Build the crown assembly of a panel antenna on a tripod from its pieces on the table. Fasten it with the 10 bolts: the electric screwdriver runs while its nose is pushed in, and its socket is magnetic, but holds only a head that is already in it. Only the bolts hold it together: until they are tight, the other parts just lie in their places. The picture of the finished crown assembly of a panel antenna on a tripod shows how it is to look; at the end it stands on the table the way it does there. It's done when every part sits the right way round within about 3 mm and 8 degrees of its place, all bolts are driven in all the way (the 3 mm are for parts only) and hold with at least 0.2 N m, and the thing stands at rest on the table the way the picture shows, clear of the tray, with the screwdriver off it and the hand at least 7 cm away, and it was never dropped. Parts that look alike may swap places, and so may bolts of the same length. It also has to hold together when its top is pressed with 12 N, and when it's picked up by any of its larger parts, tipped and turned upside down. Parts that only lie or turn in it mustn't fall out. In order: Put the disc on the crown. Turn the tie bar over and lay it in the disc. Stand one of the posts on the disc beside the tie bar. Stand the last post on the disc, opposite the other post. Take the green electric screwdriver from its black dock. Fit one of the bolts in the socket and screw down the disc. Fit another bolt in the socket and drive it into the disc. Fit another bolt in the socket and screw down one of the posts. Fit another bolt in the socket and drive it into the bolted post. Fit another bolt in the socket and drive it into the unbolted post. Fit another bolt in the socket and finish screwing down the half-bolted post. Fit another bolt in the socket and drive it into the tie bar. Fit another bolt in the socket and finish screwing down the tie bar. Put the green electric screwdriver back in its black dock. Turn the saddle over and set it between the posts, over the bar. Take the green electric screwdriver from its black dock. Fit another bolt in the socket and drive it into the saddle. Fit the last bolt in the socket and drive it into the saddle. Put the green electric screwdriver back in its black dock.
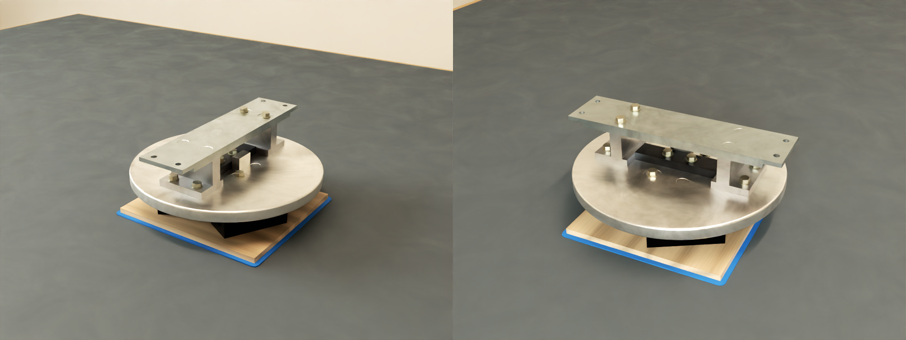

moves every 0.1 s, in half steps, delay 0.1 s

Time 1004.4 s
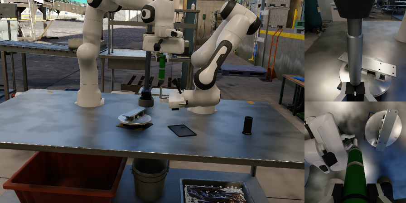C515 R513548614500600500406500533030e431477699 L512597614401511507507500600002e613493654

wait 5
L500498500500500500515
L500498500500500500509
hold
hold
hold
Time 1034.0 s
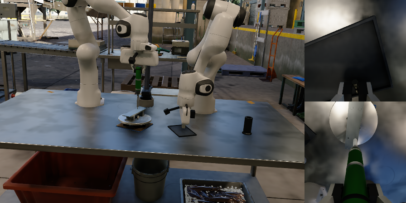C515 R484567636500600501406500533030e394472701 L544632619497600500503501600008e591487653

R498506500 L494506501
R498504500 L498504502
L500504500
R500502500 L500506500
hold
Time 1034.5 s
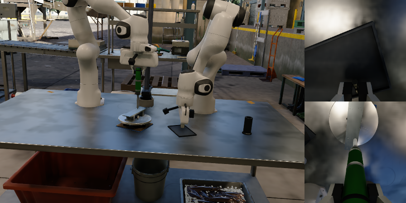C515 R483569636500600501406500533030e394472701 L543633619497600500503500600008e591487652

R500502498 L500502500500500500514
R500502500 L500502500500500500505
hold
hold
hold
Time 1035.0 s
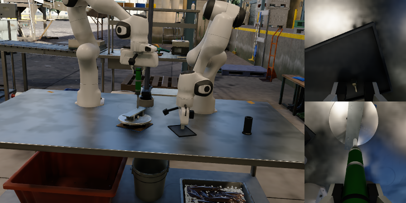C515 R484569636500600501406500533030e395472701 L543634619497600500503500600021e591488651

hold
R500504500
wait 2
L504500500
R498504498 L508500499
L510500499
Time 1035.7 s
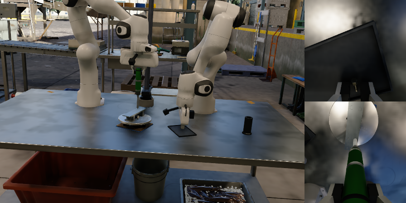C515 R484569636500600501406500533030e395472701 L544634619497600500503500600013e591488651

L508500501
L506502501
R500504500 L502502500500500500496
R500506500
L500502500
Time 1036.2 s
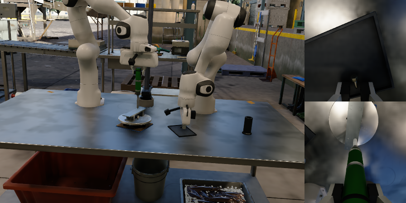C515 R484569636500600501406500533030e395472701 L545634619497600500503500600009e591488652

hold
L500502500
L500502500
R500506500
hold
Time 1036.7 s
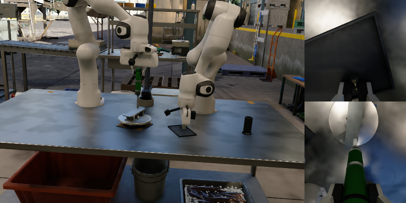C515 R484569636500600501406500533030e395472701 L545634619497600500503500600008e591488651

R500504500 L500502500
hold
R500504498 L500500500500500500492
R500506500
hold
